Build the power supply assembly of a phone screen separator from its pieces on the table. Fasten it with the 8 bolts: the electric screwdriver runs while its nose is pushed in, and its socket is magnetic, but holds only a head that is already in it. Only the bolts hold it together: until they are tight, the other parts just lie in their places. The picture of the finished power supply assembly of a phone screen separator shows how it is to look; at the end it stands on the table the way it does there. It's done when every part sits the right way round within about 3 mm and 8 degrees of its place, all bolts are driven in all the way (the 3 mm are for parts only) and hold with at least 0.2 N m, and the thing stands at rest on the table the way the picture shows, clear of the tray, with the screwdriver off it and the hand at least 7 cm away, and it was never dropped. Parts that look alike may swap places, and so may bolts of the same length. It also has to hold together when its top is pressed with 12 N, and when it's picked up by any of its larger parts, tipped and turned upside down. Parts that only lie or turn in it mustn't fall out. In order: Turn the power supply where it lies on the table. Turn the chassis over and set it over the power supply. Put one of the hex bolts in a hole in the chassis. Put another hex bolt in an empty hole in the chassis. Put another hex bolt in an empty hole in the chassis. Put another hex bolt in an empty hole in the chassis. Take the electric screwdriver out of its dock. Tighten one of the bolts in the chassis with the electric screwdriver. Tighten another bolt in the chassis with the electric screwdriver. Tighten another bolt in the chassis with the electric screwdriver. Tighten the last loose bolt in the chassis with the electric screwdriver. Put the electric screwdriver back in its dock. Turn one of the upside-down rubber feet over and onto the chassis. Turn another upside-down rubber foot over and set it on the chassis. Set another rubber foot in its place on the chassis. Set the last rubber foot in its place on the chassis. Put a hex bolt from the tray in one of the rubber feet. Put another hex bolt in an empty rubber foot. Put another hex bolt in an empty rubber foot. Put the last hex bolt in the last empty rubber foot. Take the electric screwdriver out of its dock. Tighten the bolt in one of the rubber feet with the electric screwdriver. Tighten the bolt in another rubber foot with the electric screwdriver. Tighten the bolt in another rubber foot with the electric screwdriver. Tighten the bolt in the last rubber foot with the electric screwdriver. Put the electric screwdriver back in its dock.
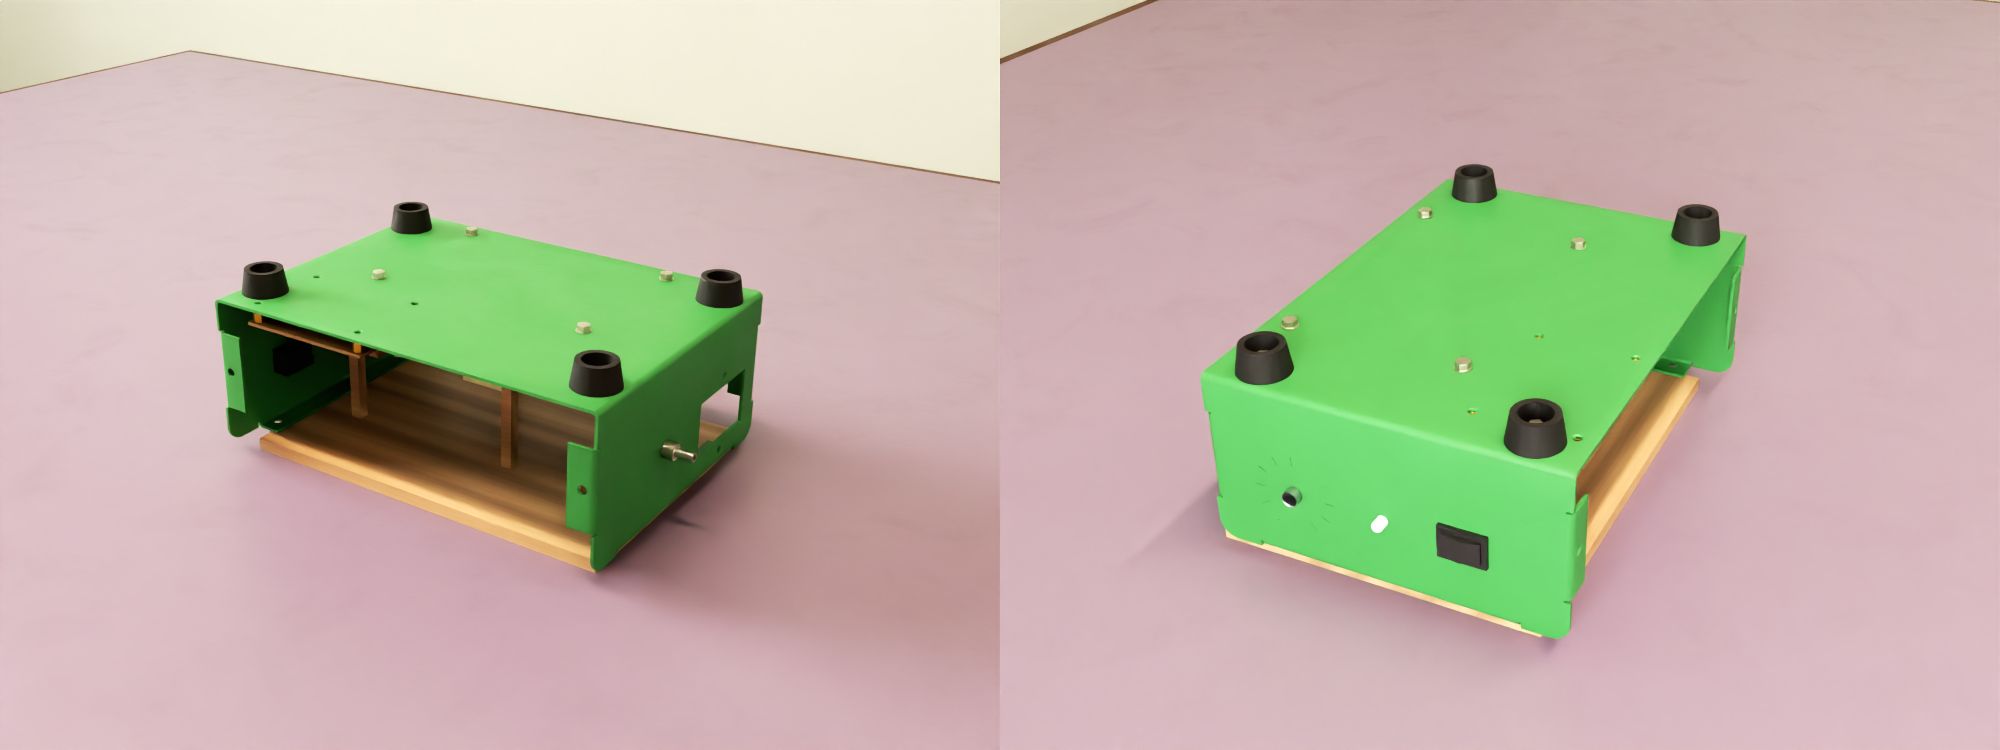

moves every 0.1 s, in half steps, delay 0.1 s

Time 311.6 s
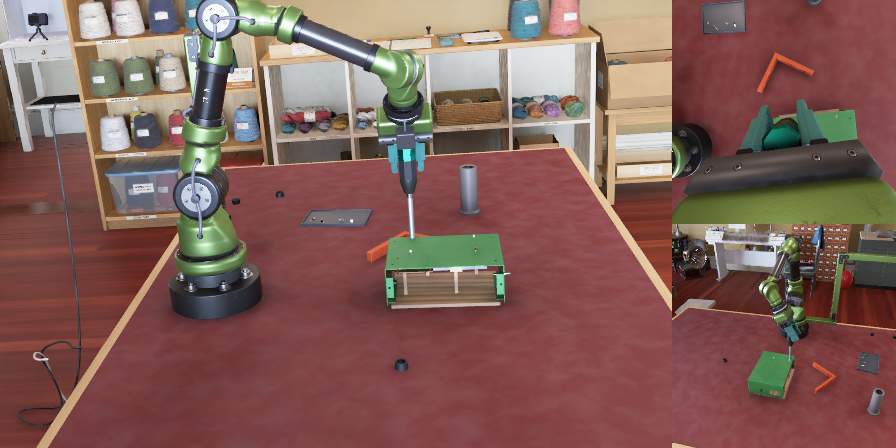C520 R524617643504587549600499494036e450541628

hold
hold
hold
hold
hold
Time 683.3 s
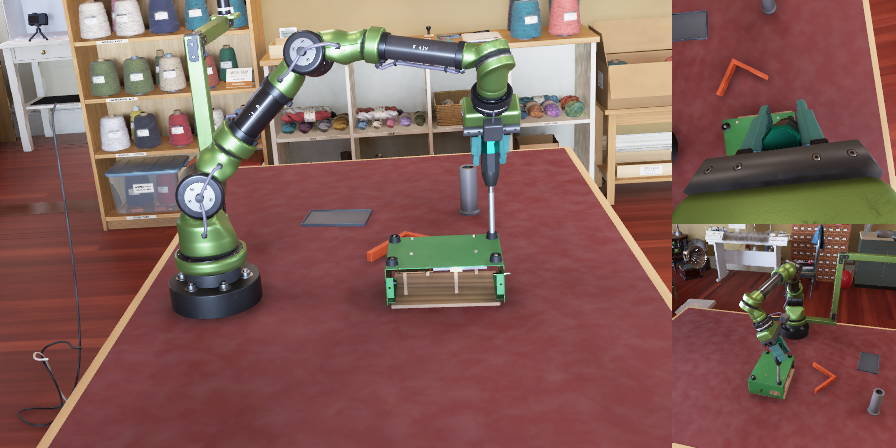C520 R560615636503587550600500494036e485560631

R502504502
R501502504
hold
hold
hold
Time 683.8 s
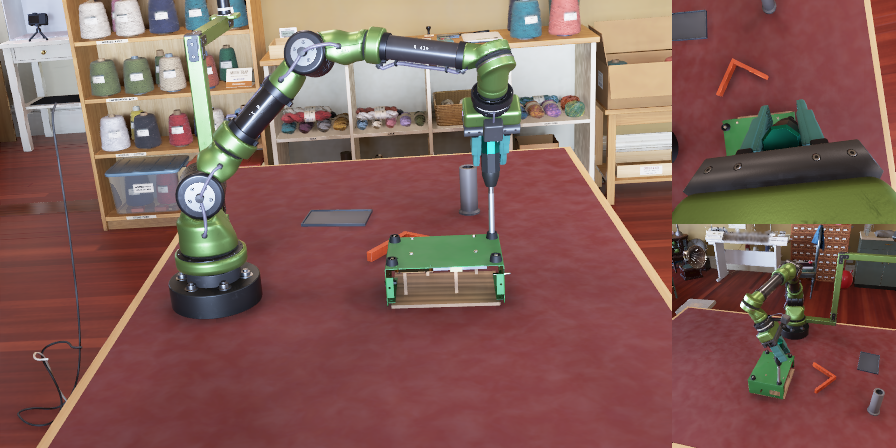C520 R560615636503587549600500493036e485560631

hold
hold
hold
hold
hold
hold
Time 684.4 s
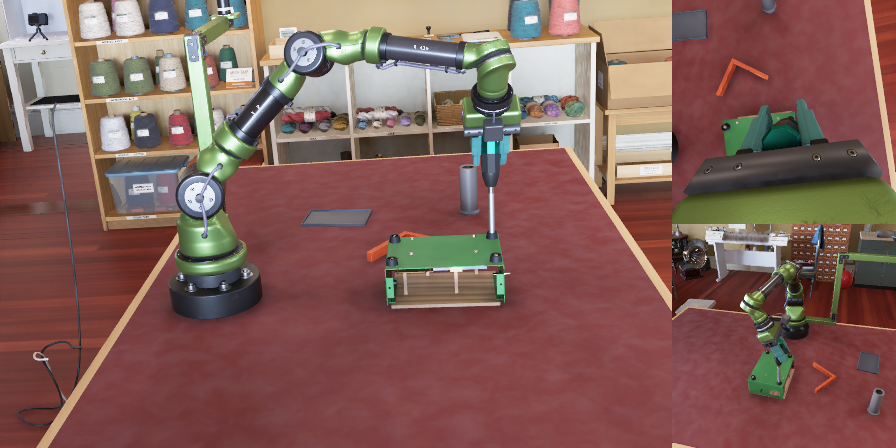C520 R560615636503587549600500494036e485560631

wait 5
R500502500
hold
R500504498
R500506498
R500510498
R500510500
R500510500
R500510500
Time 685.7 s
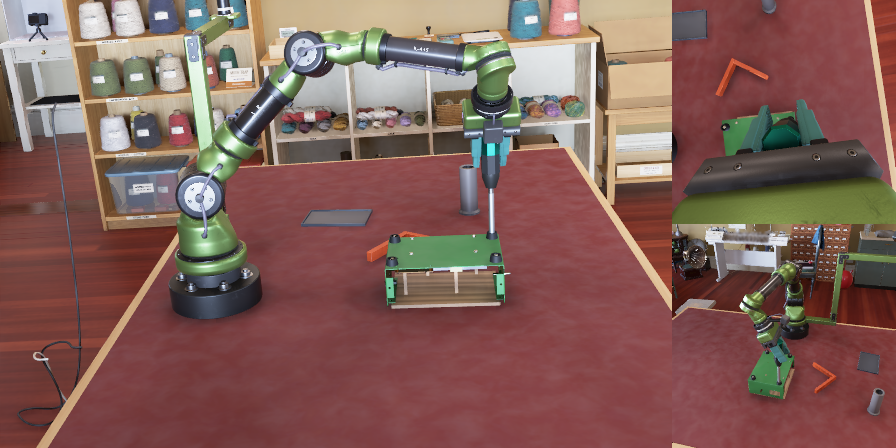C520 R560616636503587550600500494036e485561631

hold
hold
hold
hold
R500508500
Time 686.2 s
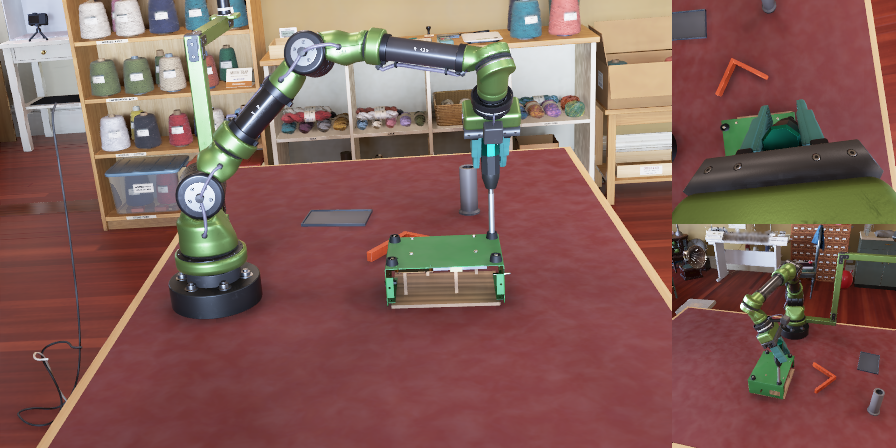C520 R560616636503587550600500494036e485561631

hold
hold
R500508500
hold
hold
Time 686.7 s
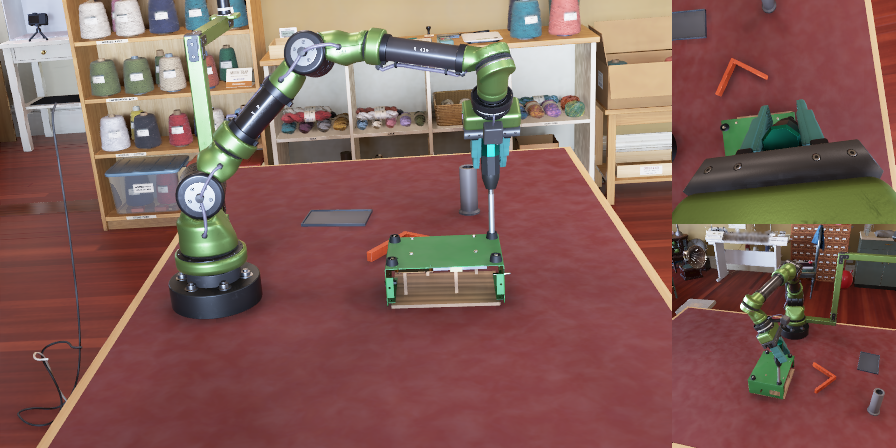C520 R560616636503587550600500494036e485561631

R500508500
hold
hold
R500508500
hold
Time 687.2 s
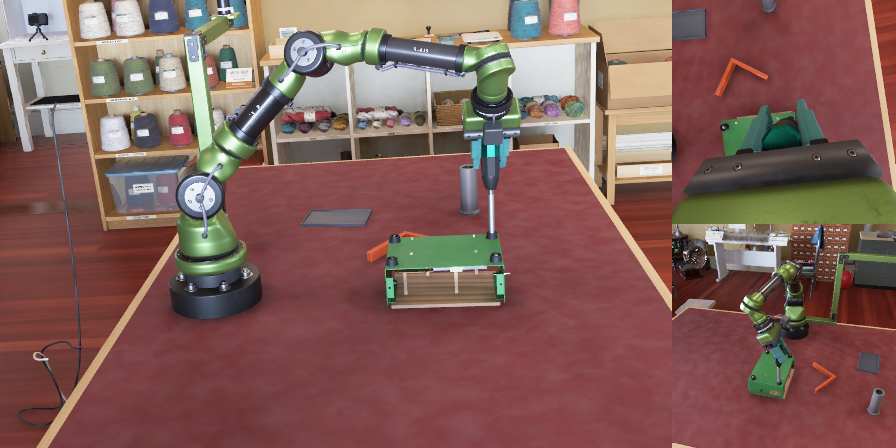C520 R560616636503587550600500494036e485561631

hold
hold
R502508500
hold
hold
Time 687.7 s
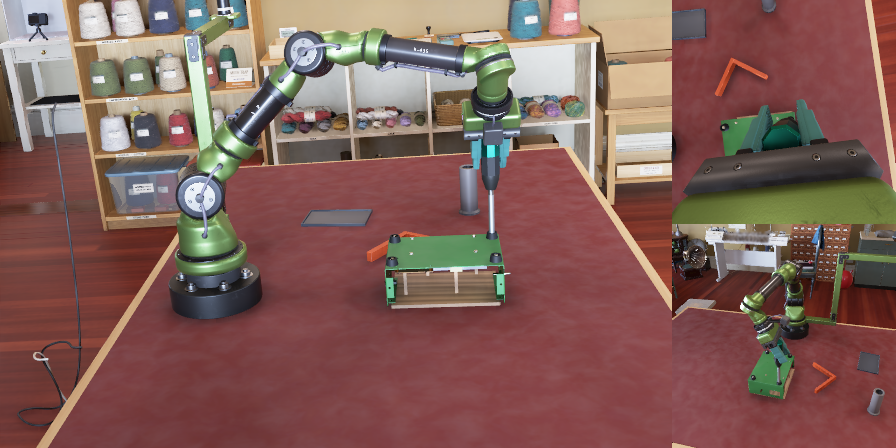C520 R560617636503587550600500494036e485561631

hold
R500508500
hold
hold
hold
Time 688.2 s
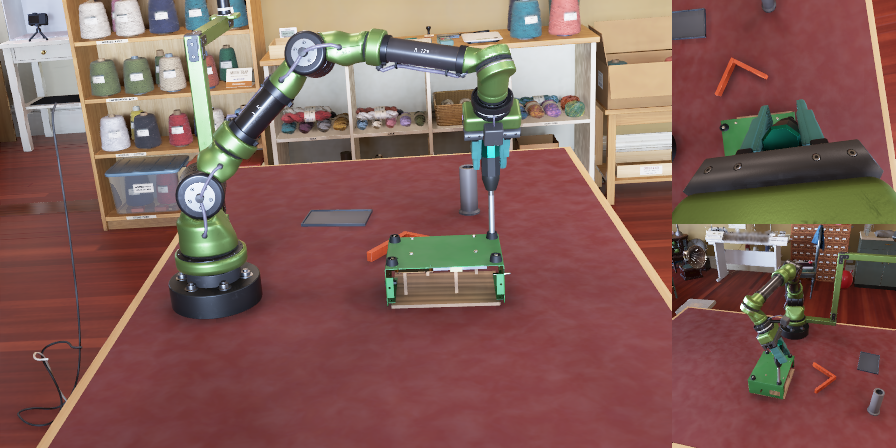C520 R560617636503587550600500494036e485561631

hold
hold
hold
R500508500
hold
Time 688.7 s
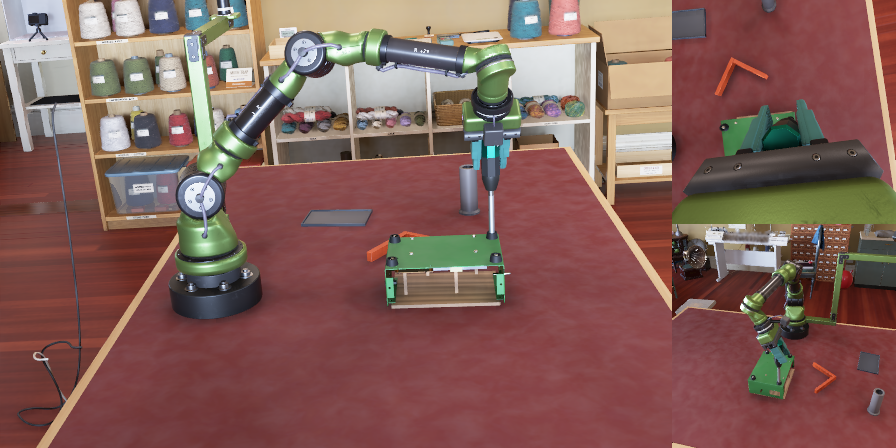C520 R560617636503587550600500494036e485561631

hold
hold
hold
hold
hold
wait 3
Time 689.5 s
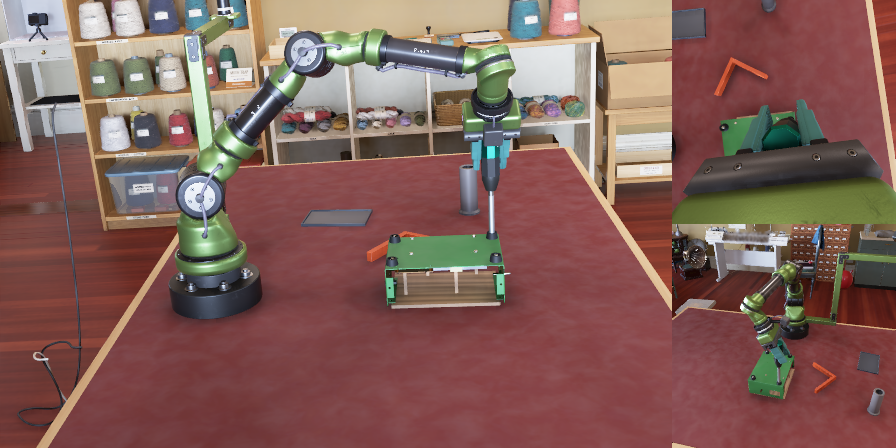C520 R560617636503587550600500494036e485561632

hold
hold
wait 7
R500506500
R500504500
R500500500
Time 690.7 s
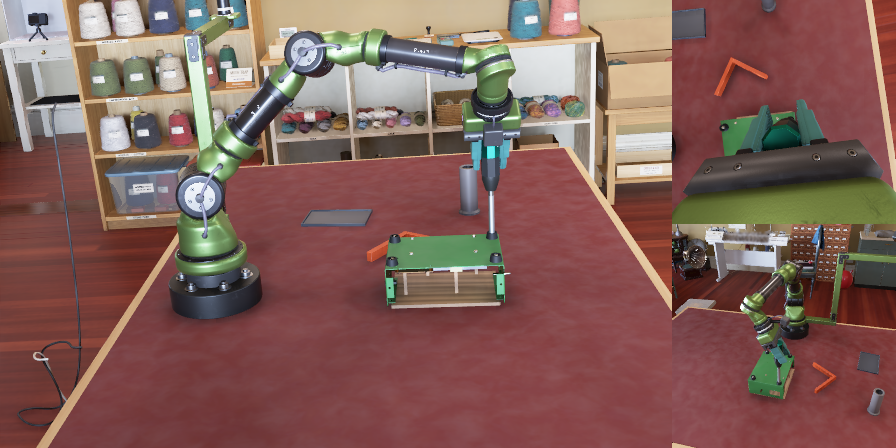C520 R560617636503587550600500494036e485561632

R500496500
R498488498
R497478493
R497470481
R495474465
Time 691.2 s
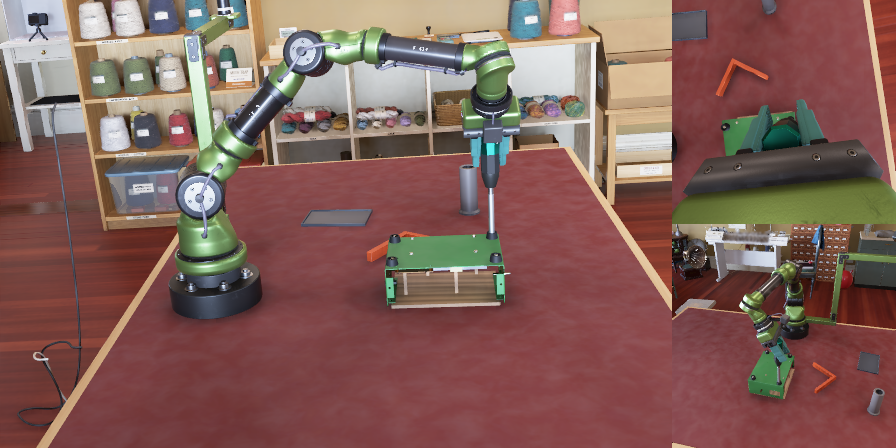C520 R560615636503586550600500494036e484560631

R494482446
R492490432
R489498424
R490500422
R492504430
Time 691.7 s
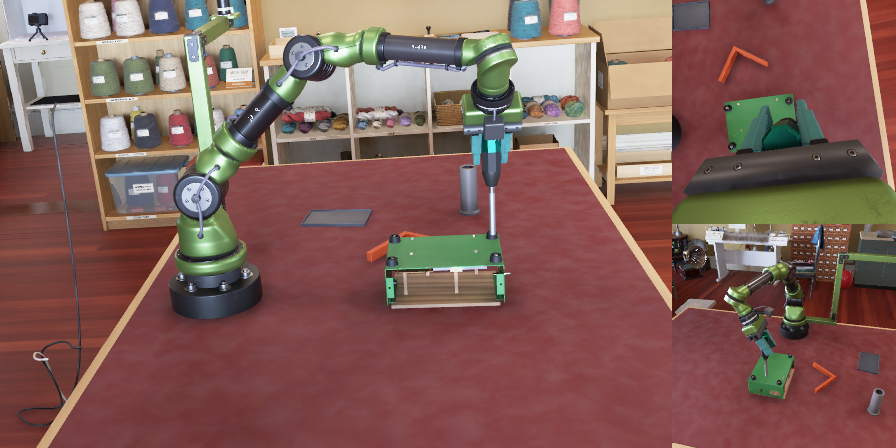C520 R558611623503587550600500494036e485561623

R496508447
R497506467
R498506484
hold
R500500498
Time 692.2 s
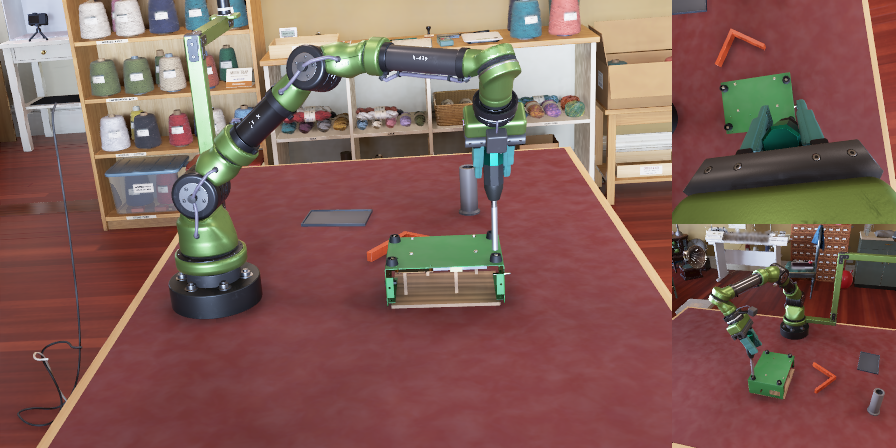C520 R557612609503586550600500494036e487564617

hold
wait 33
R500500500
R500502500
R500504502
R502506502
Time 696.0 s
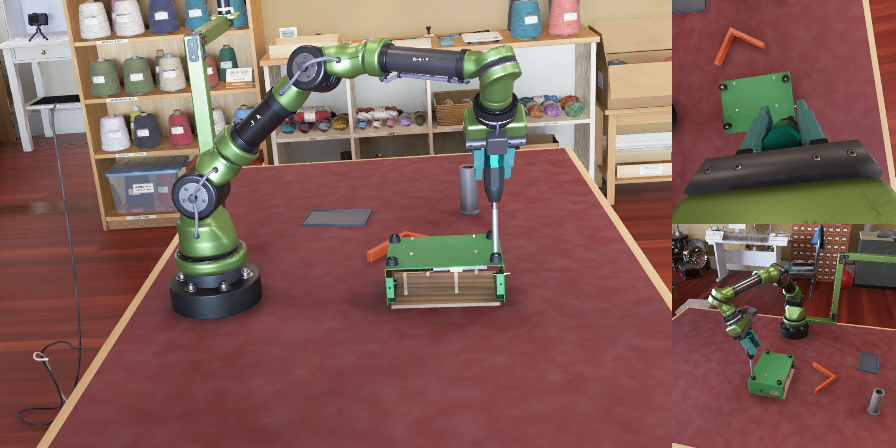C520 R557613609503587550600500494036e487564617

R502506500
R500506498
R498504498
R498504500
hold
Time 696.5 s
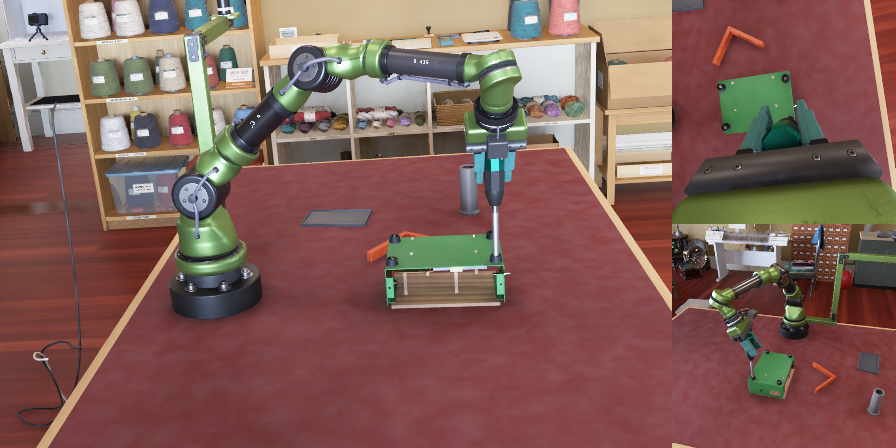C520 R557615609503587550600500493036e487565617

R500504502
hold
R500504502
hold
R498504502
hold
R500504502
hold
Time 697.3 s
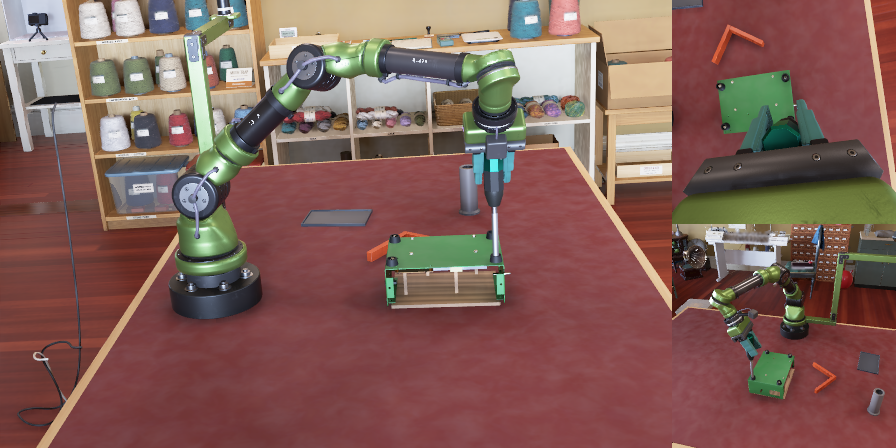C520 R557615609504587549600499493036e487564618

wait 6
R501504504
hold
R504504503
hold
hold
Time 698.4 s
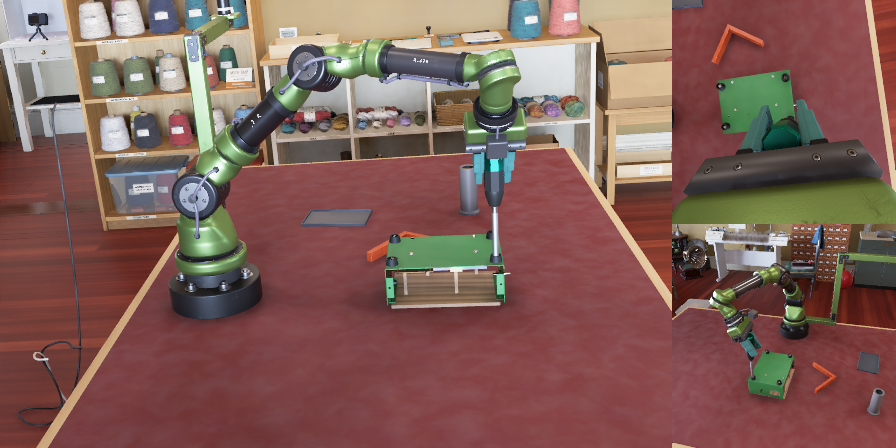C520 R557615609503587549600500493036e487565618

R502502500
hold
hold
R500502500
R498502500
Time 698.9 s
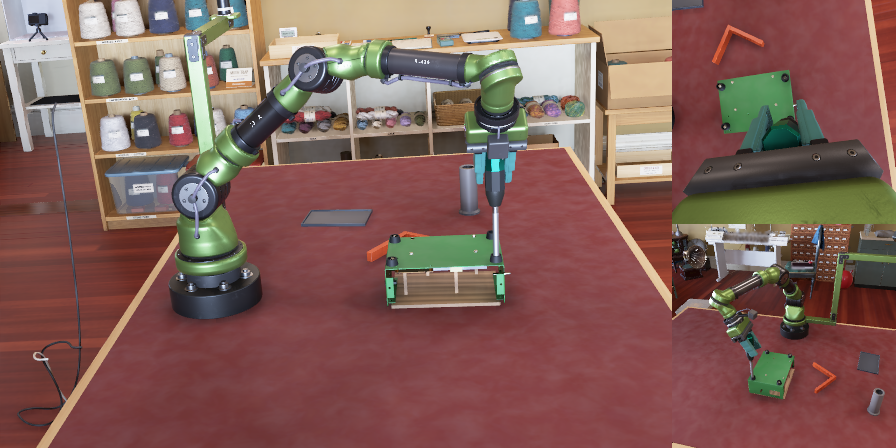C520 R557615609503587549600500493036e488565617

hold
R498504502
hold
R497504504
hold
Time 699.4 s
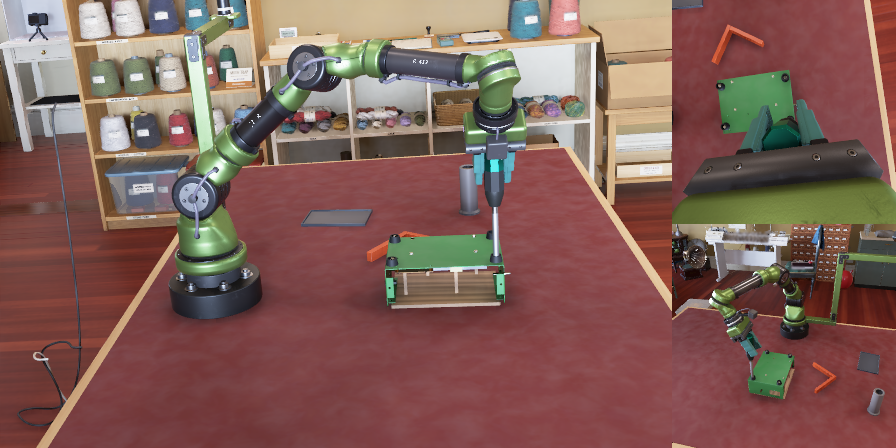C520 R557615609504587550600500494036e487564617

R499504506
hold
hold
R497502506
hold
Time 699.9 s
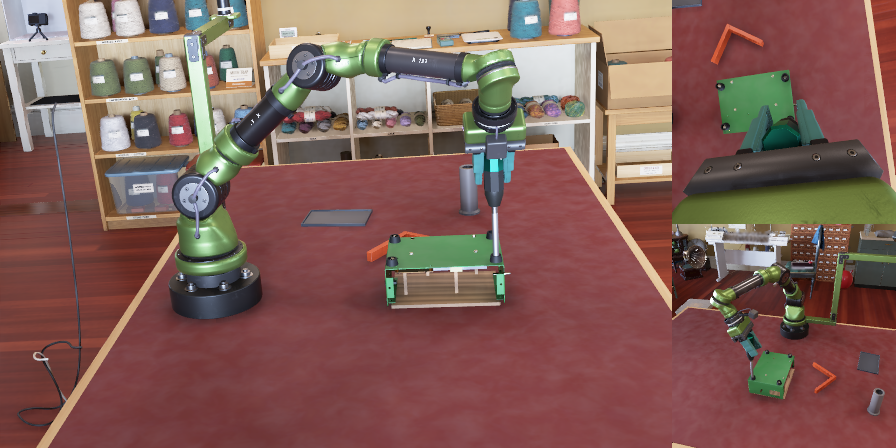C520 R557615609504587549600499493036e487564618

hold
hold
hold
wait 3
R500502502
hold
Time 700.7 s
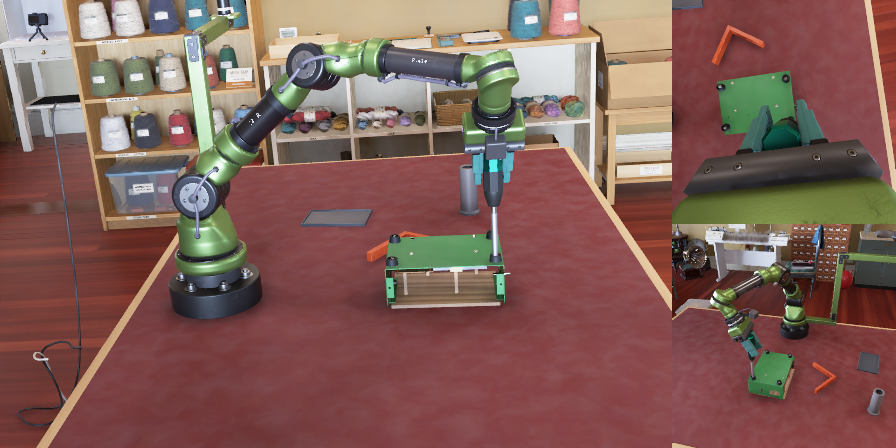C520 R557615609504587549600499494036e487564618

R500504500
hold
R500506500
R500508500
R500508498
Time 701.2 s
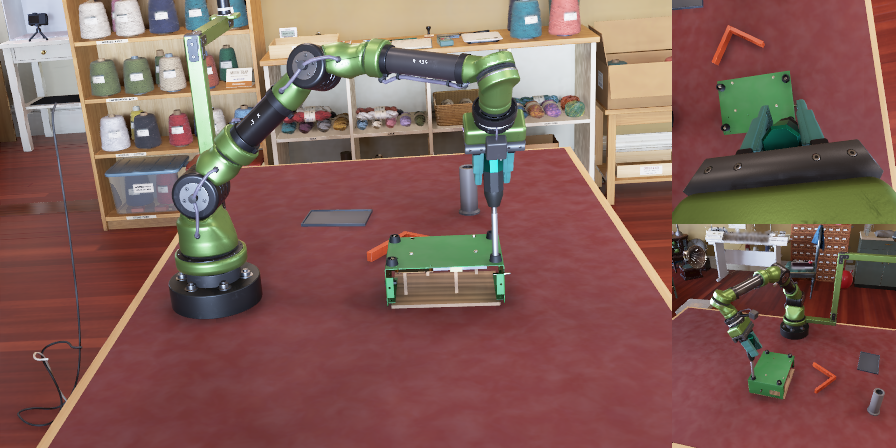C520 R557615609503587550600500494036e487564618

R501508496
hold
hold
R502506500
hold
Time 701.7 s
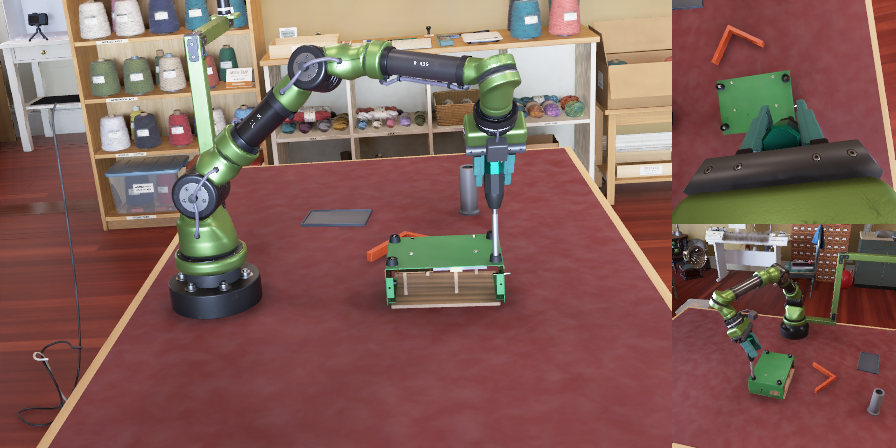C520 R557616609503587550600500494036e487565618

hold
R502506502
R500506502
hold
R498506500
